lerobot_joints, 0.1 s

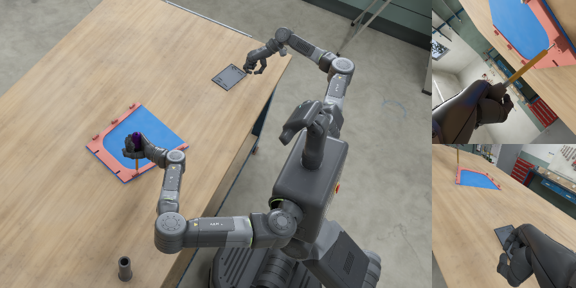R joints 61 87 -57 70 130 -67 -51, 440 -557 71, -8 24 -97, 89 45 4, 0, tips 18 36 106, 18 58 108, 6 43 74, -10 40 66, -21 39 60. L joints 101 36 -104 104 3 -63 5, 676 151 179, 83 55 -10, -53 83 17, 0, tips 36 -63 103, 20 -36 71, 5 -35 71, -9 -30 66, -21 -28 65. Torso joints 185. Base. Camera 77 979 1631, 17 -57 -80, -89 -44 12
{"right_j1.pos": 60.6, "right_j2.pos": 87.4, "right_j3.pos": -57.5, "right_j4.pos": 69.8, "right_j5.pos": 129.9, "right_j6.pos": -67.3, "right_j7.pos": -50.9, "right_grip.pos": 0, "right_thumb_x.pos": 17.6, "right_thumb_y.pos": 36.1, "right_thumb_z.pos": 106.4, "right_index_x.pos": 18.4, "right_index_y.pos": 57.9, "right_index_z.pos": 107.9, "right_middle_x.pos": 6.5, "right_middle_y.pos": 43.4, "right_middle_z.pos": 73.9, "right_ring_x.pos": -10.0, "right_ring_y.pos": 40.3, "right_ring_z.pos": 66.2, "right_little_x.pos": -21.2, "right_little_y.pos": 39.3, "right_little_z.pos": 59.7, "left_j1.pos": 101.0, "left_j2.pos": 35.6, "left_j3.pos": -104.3, "left_j4.pos": 104.2, "left_j5.pos": 3.1, "left_j6.pos": -63.5, "left_j7.pos": 5.3, "left_grip.pos": 0, "left_thumb_x.pos": 35.6, "left_thumb_y.pos": -62.9, "left_thumb_z.pos": 103.4, "left_index_x.pos": 19.6, "left_index_y.pos": -35.8, "left_index_z.pos": 71.0, "left_middle_x.pos": 5.5, "left_middle_y.pos": -34.5, "left_middle_z.pos": 70.7, "left_ring_x.pos": -8.9, "left_ring_y.pos": -29.8, "left_ring_z.pos": 66.3, "left_little_x.pos": -21.4, "left_little_y.pos": -28.5, "left_little_z.pos": 65.1, "t1.pos": 185.2, "forward.pos": 0.0, "left.pos": 0.0, "turn_left.pos": 0.0}

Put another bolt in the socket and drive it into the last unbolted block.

{"right_j1.pos": 60.6, "right_j2.pos": 87.4, "right_j3.pos": -57.4, "right_j4.pos": 69.7, "right_j5.pos": 129.8, "right_j6.pos": -67.3, "right_j7.pos": -50.9, "right_grip.pos": 0, "right_thumb_x.pos": 17.6, "right_thumb_y.pos": 36.1, "right_thumb_z.pos": 106.4, "right_index_x.pos": 18.1, "right_index_y.pos": 57.8, "right_index_z.pos": 107.6, "right_middle_x.pos": 6.4, "right_middle_y.pos": 43.4, "right_middle_z.pos": 74.0, "right_ring_x.pos": -10.1, "right_ring_y.pos": 39.6, "right_ring_z.pos": 65.5, "right_little_x.pos": -21.0, "right_little_y.pos": 39.3, "right_little_z.pos": 60.1, "left_j1.pos": 100.6, "left_j2.pos": 35.6, "left_j3.pos": -104.3, "left_j4.pos": 104.1, "left_j5.pos": 3.0, "left_j6.pos": -63.4, "left_j7.pos": 5.5, "left_grip.pos": 0, "left_thumb_x.pos": 34.3, "left_thumb_y.pos": -64.7, "left_thumb_z.pos": 101.9, "left_index_x.pos": 21.3, "left_index_y.pos": -43.2, "left_index_z.pos": 55.4, "left_middle_x.pos": 5.4, "left_middle_y.pos": -44.6, "left_middle_z.pos": 54.7, "left_ring_x.pos": -10.6, "left_ring_y.pos": -42.9, "left_ring_z.pos": 53.4, "left_little_x.pos": -22.0, "left_little_y.pos": -38.7, "left_little_z.pos": 48.2, "t1.pos": 185.3, "forward.pos": -0.1, "left.pos": 0.0, "turn_left.pos": 0.0}
